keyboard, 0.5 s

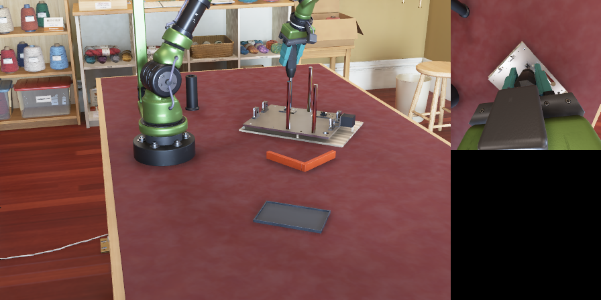R 194 427 1823, -19 92 33, 87 0 49, 37. Camera 617, 0 37 93, 100 1 0

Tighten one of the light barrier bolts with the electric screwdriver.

> a1 f1 s1 q2 x16
